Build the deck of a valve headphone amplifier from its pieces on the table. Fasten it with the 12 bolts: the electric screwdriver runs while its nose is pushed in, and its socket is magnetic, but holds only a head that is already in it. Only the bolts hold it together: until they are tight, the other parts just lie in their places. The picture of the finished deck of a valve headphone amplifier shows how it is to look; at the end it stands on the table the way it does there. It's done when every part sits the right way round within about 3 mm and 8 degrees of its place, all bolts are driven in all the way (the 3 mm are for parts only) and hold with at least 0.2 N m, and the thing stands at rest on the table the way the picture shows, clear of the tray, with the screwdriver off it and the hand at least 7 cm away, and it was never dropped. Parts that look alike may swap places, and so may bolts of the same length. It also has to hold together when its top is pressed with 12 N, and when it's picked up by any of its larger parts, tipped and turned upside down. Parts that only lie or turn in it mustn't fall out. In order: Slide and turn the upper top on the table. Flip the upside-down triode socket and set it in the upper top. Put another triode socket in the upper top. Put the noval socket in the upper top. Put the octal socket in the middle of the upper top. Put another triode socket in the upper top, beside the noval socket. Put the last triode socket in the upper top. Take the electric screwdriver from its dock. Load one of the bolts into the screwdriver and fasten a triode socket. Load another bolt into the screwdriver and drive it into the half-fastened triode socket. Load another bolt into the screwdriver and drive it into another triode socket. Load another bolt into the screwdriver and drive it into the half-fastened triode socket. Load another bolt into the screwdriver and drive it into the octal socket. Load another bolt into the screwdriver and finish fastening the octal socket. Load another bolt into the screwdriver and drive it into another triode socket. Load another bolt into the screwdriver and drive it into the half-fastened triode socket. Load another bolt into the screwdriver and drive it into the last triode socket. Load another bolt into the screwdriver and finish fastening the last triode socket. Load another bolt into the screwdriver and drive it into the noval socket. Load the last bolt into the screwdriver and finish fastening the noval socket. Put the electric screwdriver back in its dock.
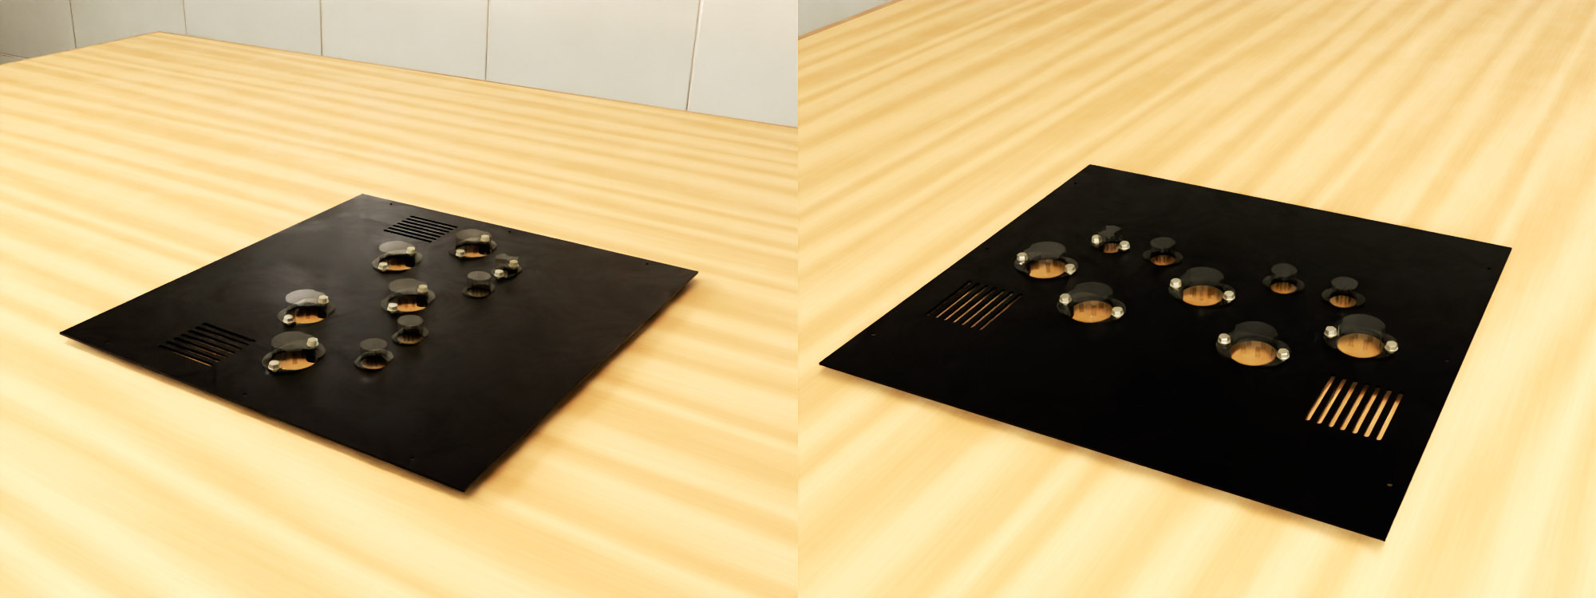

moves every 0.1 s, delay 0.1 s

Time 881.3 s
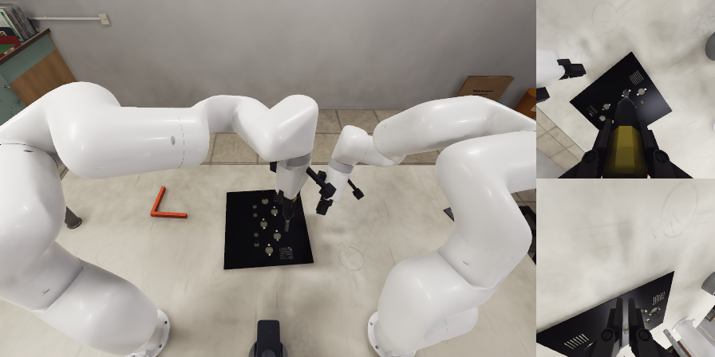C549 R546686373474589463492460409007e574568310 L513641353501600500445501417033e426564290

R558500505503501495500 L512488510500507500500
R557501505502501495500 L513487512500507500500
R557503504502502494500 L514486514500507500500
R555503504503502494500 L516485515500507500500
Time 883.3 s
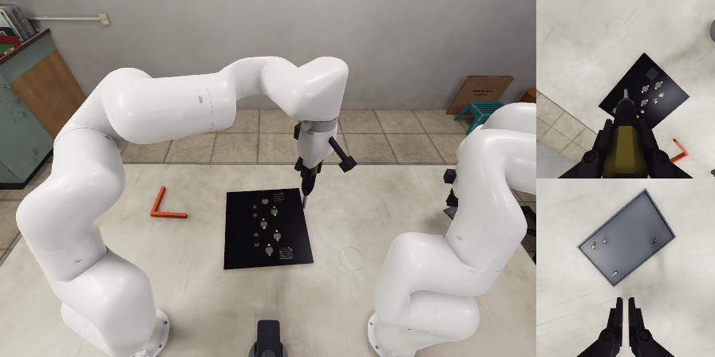C549 R662686381511599488469492405007e593573319 L526630365501600500429501429033e436570308

R550504502504501493500
R535509502503501495500
R522510501502501496500
R509508501
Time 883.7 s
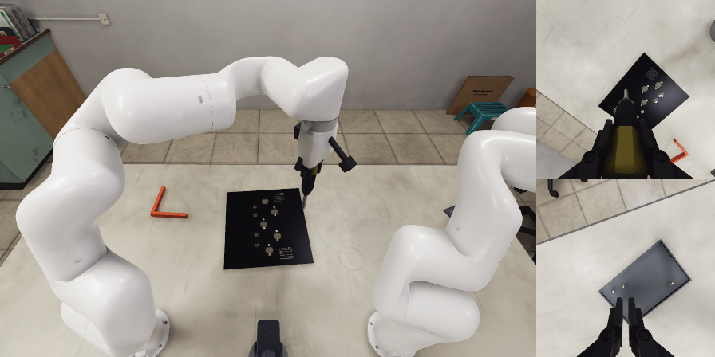C549 R680688381518598492467499406007e599578324 L526630365501600500429501429033e436570308

hold
hold
hold
hold
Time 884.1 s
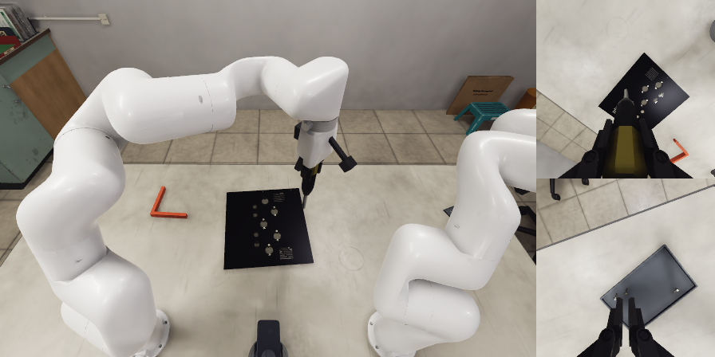C549 R681689382520598493467500406007e600579325 L526630365501600500429501429033e436570308

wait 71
R502501499500500500503
R507507497500500500503
R512513495500500500493
R511516494
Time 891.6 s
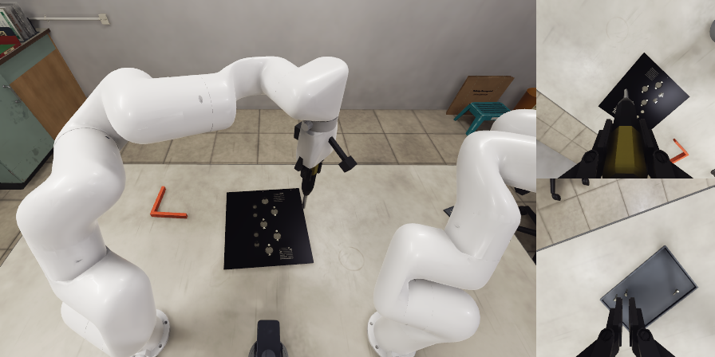C549 R682690381520598493467500406010e600580326 L526630365501600500429501429033e436570308

R509513497
R505513497
R501511499
hold
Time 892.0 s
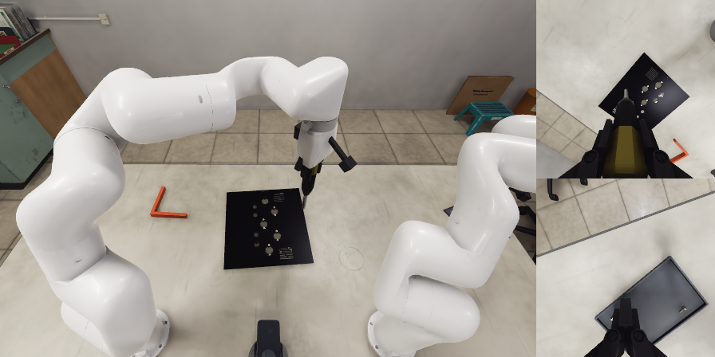C549 R686696379520598493467500406000e603583328 L526630365501600500429501429033e436570308

hold
hold
R500500500
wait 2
R500502501
R501504501
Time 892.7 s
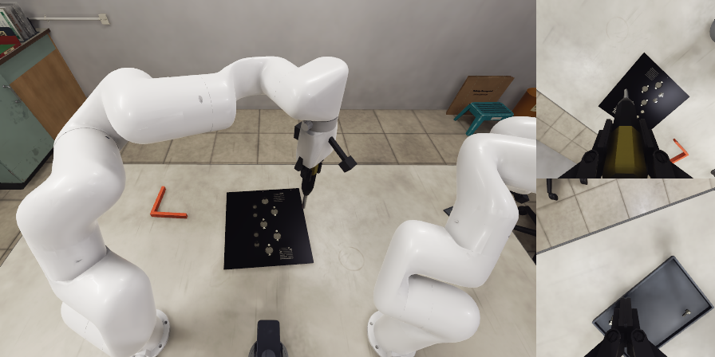C549 R686698379520598493467500406000e603583329 L526630366501600500429501429033e436570308

R501504501
hold
hold
hold
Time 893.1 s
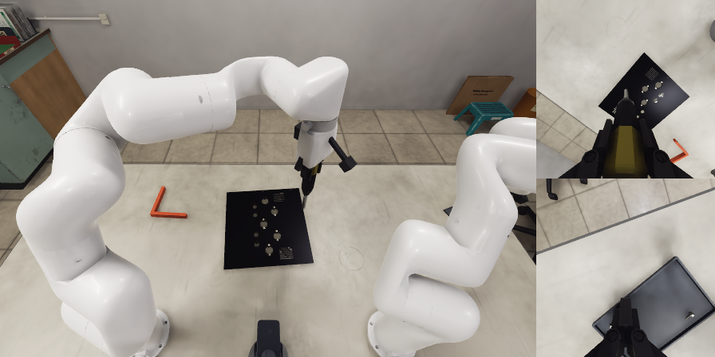C549 R686699380520598493467500406000e604584329 L526630365501600500429501429033e436570308

hold
hold
R498500501
R489500504
R479500508
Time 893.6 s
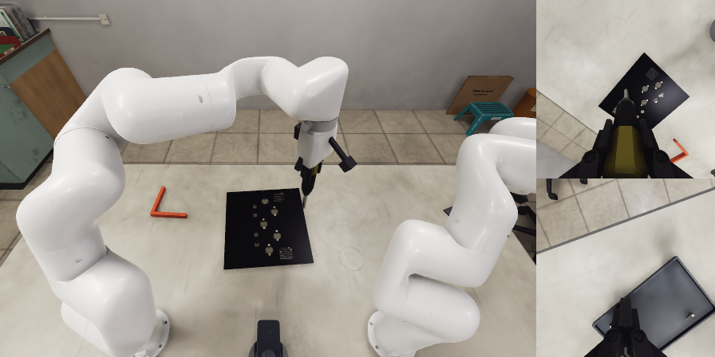C549 R686699380520598493467500406000e604584329 L526630365501600500429501429033e436570308

R477501509
R487501504
hold
hold
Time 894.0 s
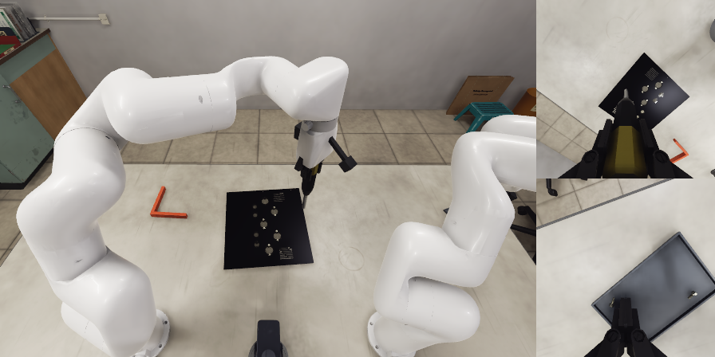C549 R679699382520598493467500406000e600583329 L526630365501600500429501429033e436570308

hold
hold
R500499500
R499496500
R499491500501502501514
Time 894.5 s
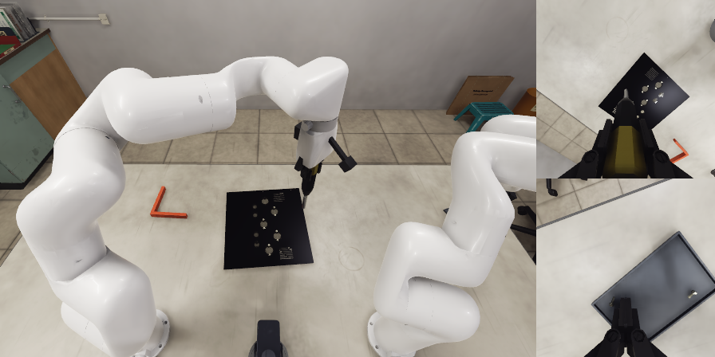C549 R679699382520598493467500406000e600583329 L526630365501600500429501429033e436570308

R496485502501507502507
R493480504502512504509
R489479507502513504500
R490483504501512504500
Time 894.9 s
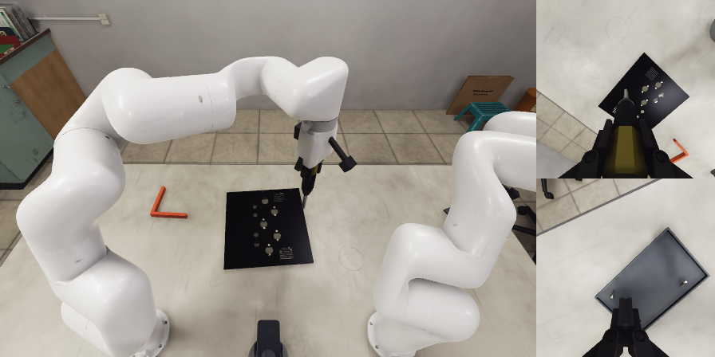C549 R677693383516598493459500409004e599580327 L526630365501600500429501429033e436570308

R492490503501508503500
hold
hold
hold
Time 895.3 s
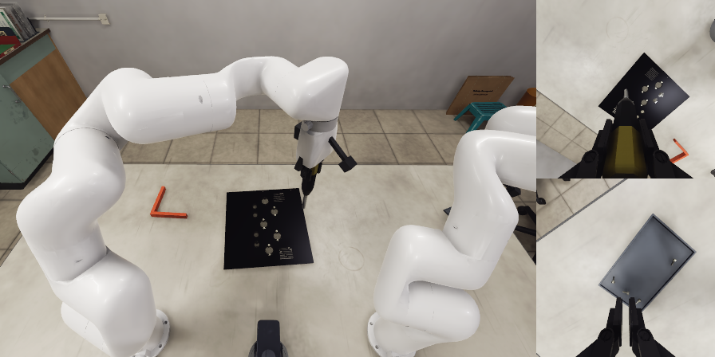C549 R674689384512599493448500415008e598579326 L526630366501600500429501429033e436570308

hold
hold
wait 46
R499499499500495501500
R499498499500488501500
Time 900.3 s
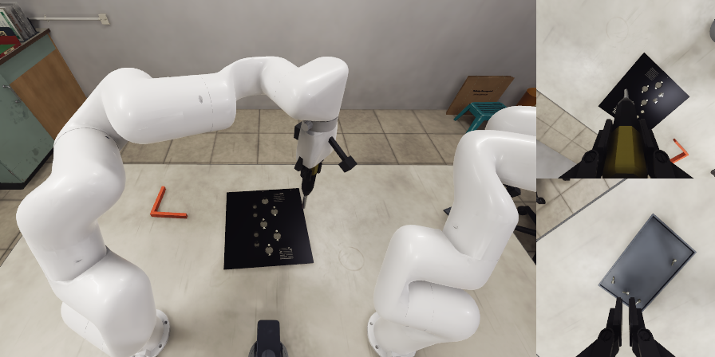C549 R674689384512599493448500414008e598579326 L526630365501600500429501429033e436570308

R499497498500479502500
R497497498500472504500
R497496496500467504500
R497496497500466504500
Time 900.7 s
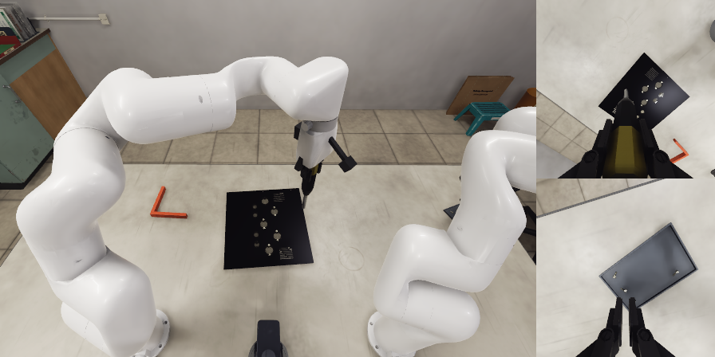C549 R673688383509599496478498402008e599577323 L526630366501600500429501429033e436570308

R496495498501465504500
R497496497501465504500
R497496497502465503500
R497497498503464502500
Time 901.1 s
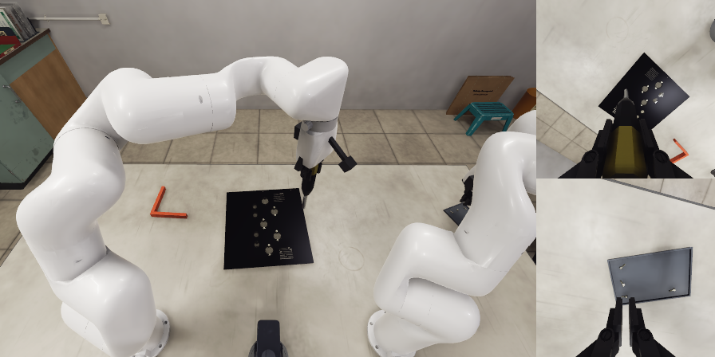C549 R672686382505600501528499404008e601575318 L526630365501600500429501429033e436570308

R497497498503464501500
R498496497503464501500
R496497498503465501500
R496497497503465501500
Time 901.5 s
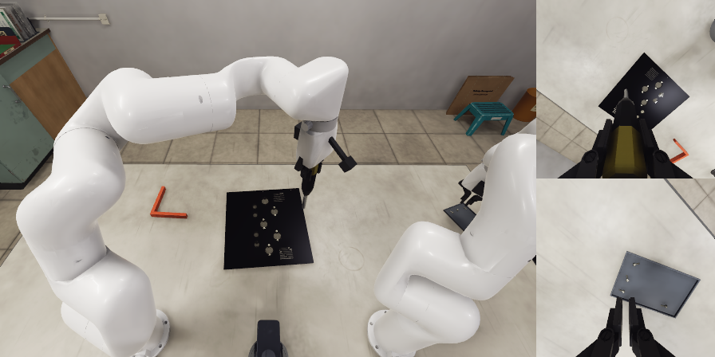C549 R671684382501600506571504430008e603573314 L526630365501600500429501429033e436570308

R496498497504465500500
R496498497505464499500
R497498497505464499500
R496501497505464499500
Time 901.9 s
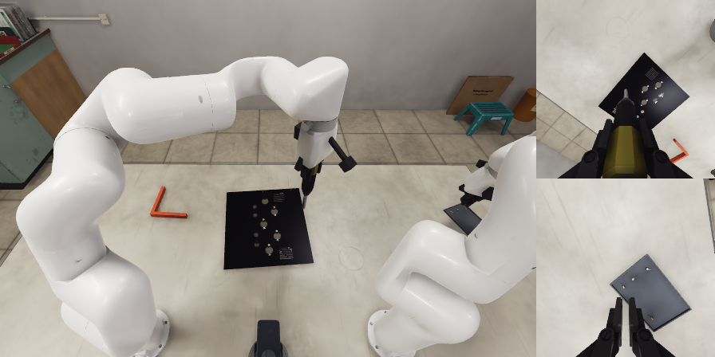C549 R669683380497599512596506473008e604572310 L526630365501600500429501429033e436570308

R498502498505465498500
R500504499505466498500
R499505500505469498500
R500507499505474498500
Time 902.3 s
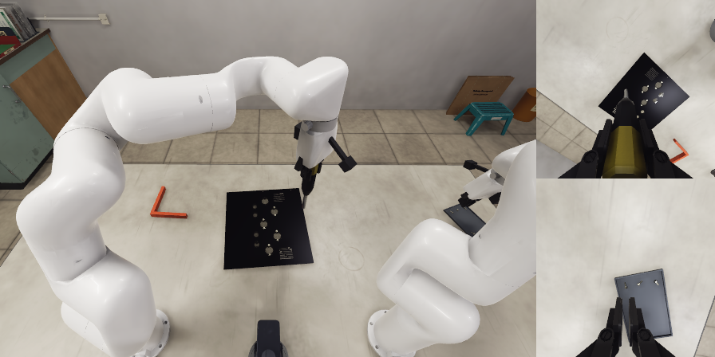C549 R669685380493598516598504522008e606572308 L526630365501600500429501429033e436570308

R500509500504483498500
R499512501502492499500
R499509500
R501503500500500500500
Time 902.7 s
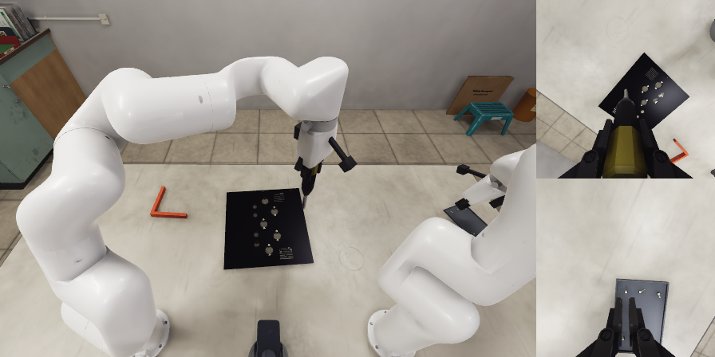C549 R668689380491598519591500542008e608573308 L526630365501600500429501429033e436570308

hold
R500500500
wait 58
R500501501500500500503
R498505506500501500503
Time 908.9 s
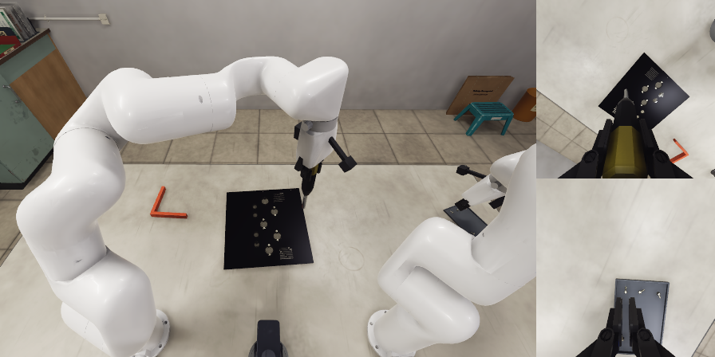C549 R668689380491598519591500542008e608573308 L526630365501600500429501429033e436570308

R496511511500502500492
R494515513500502500500
R495516510500502500500
R498514507
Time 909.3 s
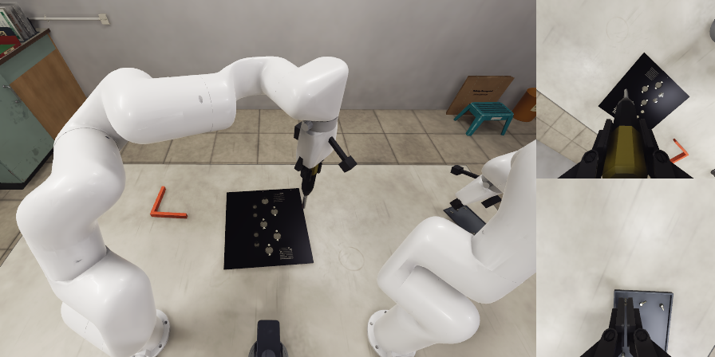C549 R667693384491598519592501539000e610575311 L526630365501600500429501429033e436570308

R500512504
R501507501
hold
hold
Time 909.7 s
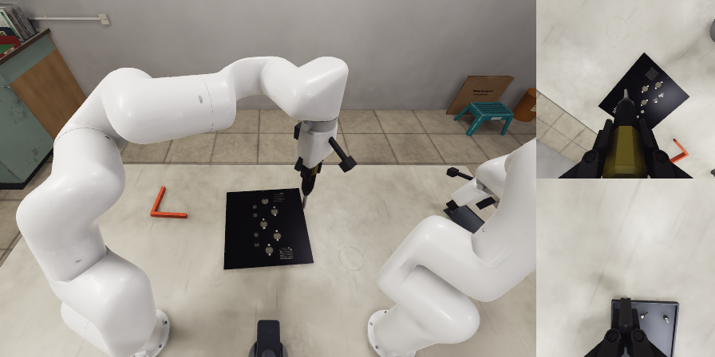C549 R667697385491598519592501539000e612577313 L526630365501600500429501429033e436570308

hold
R500500500
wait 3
R499502500
R499504500
R499504500
hold
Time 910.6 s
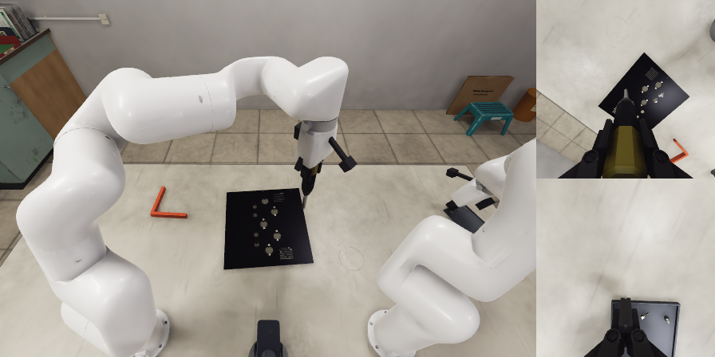C549 R666698385491598519592501539000e612577314 L526630365501600500429501429033e436570308

hold
R500500500
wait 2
R501500496
R504500491
R506500488
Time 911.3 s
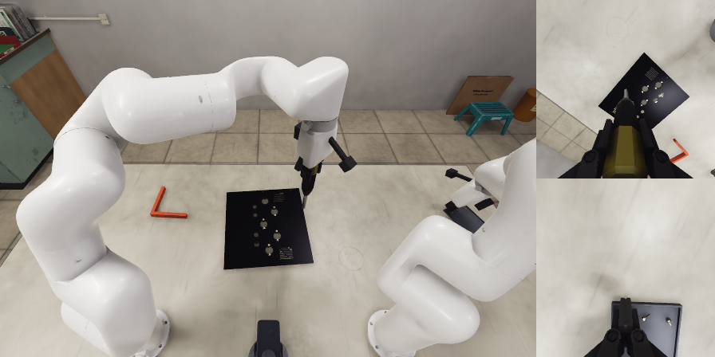C549 R666699385491598519592501539000e612577314 L526630365501600500429501429033e436570308

hold
R500500497
R499500500
hold
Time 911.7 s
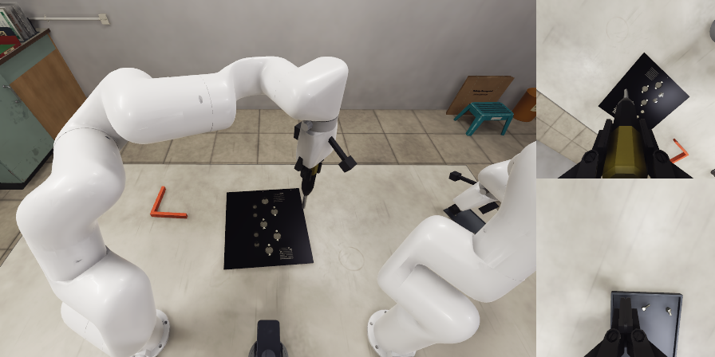C549 R668699382491598519592501539000e612577312 L526630365501600500429501429033e436570308

hold
hold
R500496500
R500490499500500500514
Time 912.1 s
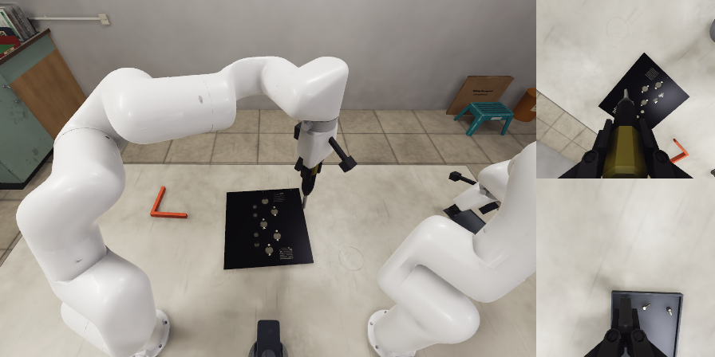C549 R668699382491598519592501539000e612577312 L526630365501600500429501429033e436570308

R502483495501500500507
R504481489502500501509
R506483486502500501500
R506485488502500501500
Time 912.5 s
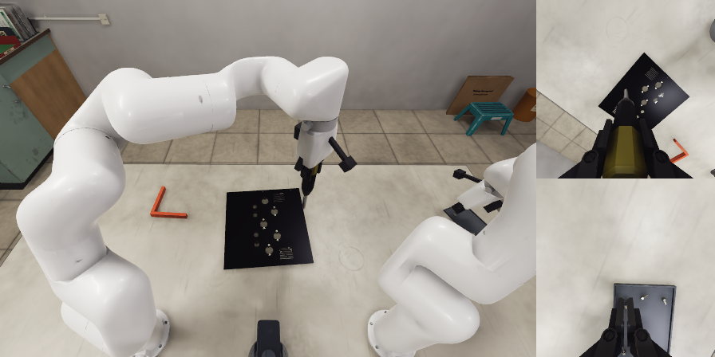C549 R668693379491598520592500539006e610574309 L526630365501600500429501429033e436570308

R502491493
hold
hold
hold
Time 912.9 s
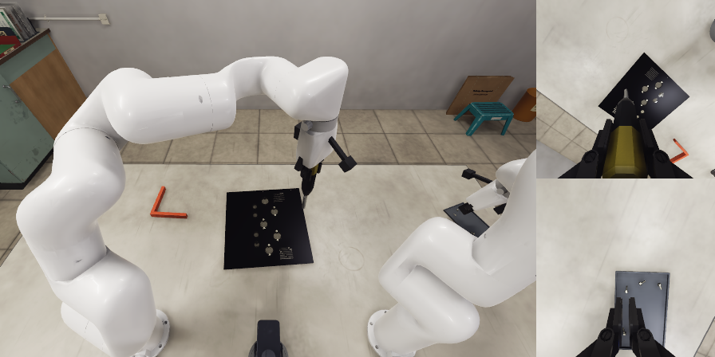C549 R670689376490597522592500539008e608572306 L526630365501600500429501429033e436570308

hold
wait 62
R500501501
R498506506500503500500
R496511510500505500500
